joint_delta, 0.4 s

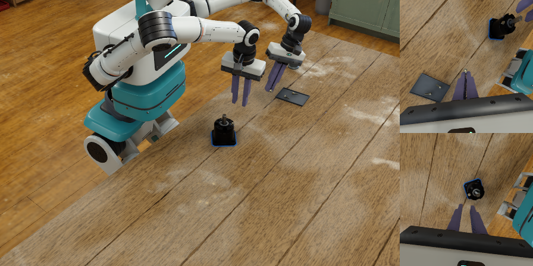R joints 133 8 -120 94 -40 67 151, 394 15 152, -6 9 -99, -100 -7 5, 24. L joints 105 52 -104 97 -61 87 -9, 422 222 89, -23 -25 -94, -73 -60 33, 4. Torso joints 231. Base. Camera 850 -1059 982, -38 67 -64, 87 49 0

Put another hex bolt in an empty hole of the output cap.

R499501500500500500500501 L443557560615537317347497 T498 B500500500
